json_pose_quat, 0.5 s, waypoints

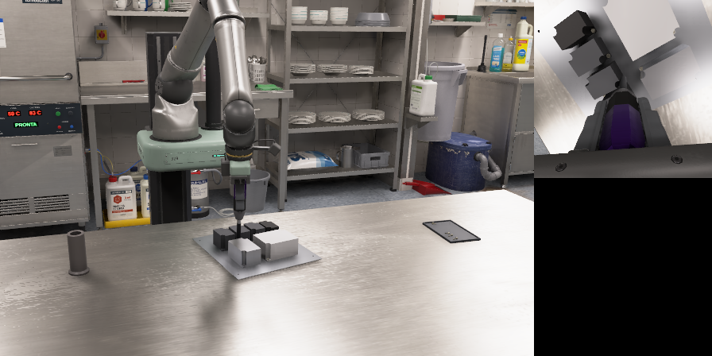R 502 79 141, -12 4 -99, 96 -24 -12, 31. Base. Camera 1755 -285 595, -90 31 -29, 32 95 2
{"arm": {"position": [0.502, 0.079, 0.141], "rotation": [0.052, -0.787, -0.614, 0.034], "gripper": 0.031}, "base": [0.000, 0.000, 0.000]}

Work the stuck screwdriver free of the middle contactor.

{"arm": {"position": [0.499, 0.077, 0.143], "rotation": [0.053, -0.786, -0.614, 0.038], "gripper": 0.001}}
